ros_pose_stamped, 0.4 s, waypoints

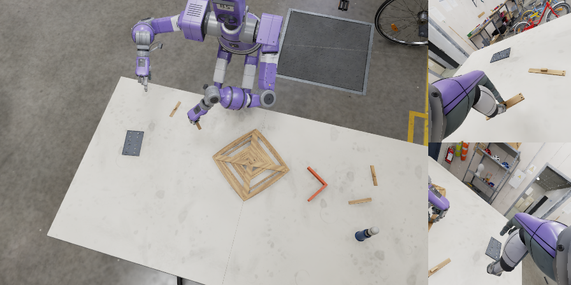R 438 -352 252, 25 5 -97, 95 17 26, 49, tips 15 3 124, 15 90 125, 6 44 74, -10 40 66. L 496 -94 83, 0 0 -100, -67 74 0, 0, tips 15 -38 124, 16 -57 126, 6 -44 70, -10 -41 62. Base. Camera 1261 279 1689, -38 -14 -92, -27 96 -3
right_pose: {position: {x: 0.4382, y: -0.3516, z: 0.2520}, orientation: {x: 0.637, y: 0.760, z: 0.101, w: 0.083}}
right_gripper: {position: 0.0489}
right_thumb: {thumb_x: 0.0149, thumb_y: 0.0032, thumb_z: 0.1242}
right_index: {index_x: 0.0153, index_y: 0.0903, index_z: 0.1254}
right_middle: {middle_x: 0.0063, middle_y: 0.0438, middle_z: 0.0743}
right_ring: {ring_x: -0.0100, ring_y: 0.0403, ring_z: 0.0657}
left_pose: {position: {x: 0.4964, y: -0.0936, z: 0.0834}, orientation: {x: -0.362, y: 0.932, z: 0.000, w: 0.000}}
left_gripper: {position: 0.0000}
left_thumb: {thumb_x: 0.0155, thumb_y: -0.0376, thumb_z: 0.1244}
left_index: {index_x: 0.0163, index_y: -0.0570, index_z: 0.1259}
left_middle: {middle_x: 0.0062, middle_y: -0.0437, middle_z: 0.0696}
left_ring: {ring_x: -0.0100, ring_y: -0.0414, ring_z: 0.0619}
base: {forward: 0.0000, left: 0.0000, turn_left: 0.000}

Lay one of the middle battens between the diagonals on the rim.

right_pose: {position: {x: 0.4384, y: -0.3514, z: 0.2521}, orientation: {x: 0.637, y: 0.760, z: 0.101, w: 0.083}}
right_gripper: {position: 0.0485}
right_thumb: {thumb_x: 0.0148, thumb_y: 0.0034, thumb_z: 0.1242}
right_index: {index_x: 0.0153, index_y: 0.0904, index_z: 0.1253}
right_middle: {middle_x: 0.0060, middle_y: 0.0432, middle_z: 0.0738}
left_pose: {position: {x: 0.5760, y: 0.0445, z: 0.0778}, orientation: {x: -0.391, y: 0.920, z: 0.000, w: -0.008}}
left_thumb: {thumb_x: 0.0154, thumb_y: -0.0414, thumb_z: 0.1233}
left_index: {index_x: 0.0168, index_y: -0.0531, index_z: 0.1248}
left_middle: {middle_x: 0.0062, middle_y: -0.0437, middle_z: 0.0694}
left_ring: {ring_x: -0.0100, ring_y: -0.0412, ring_z: 0.0622}
base: {forward: 0.0001, left: -0.0002, turn_left: 0.000}
